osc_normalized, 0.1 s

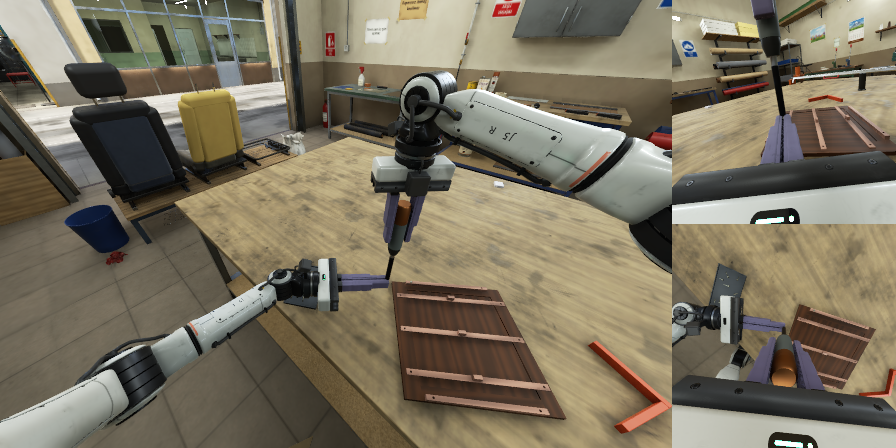R 532 -40 1023, 0 0 -100, 25 -97 0, 30. L 528 -32 866, 25 -97 -2, -97 -25 0, 2. Base. Camera 155 17 1339, 77 15 -62, 20 -98 0

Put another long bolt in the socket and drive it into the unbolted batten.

[0.000, 0.000, 0.000, 0.000, 0.000, 0.000, 1.00, 0.002, 0.000, -0.006, 0.000, 0.000, 0.000, 1.00, 0.000, 0.000, 0.000]
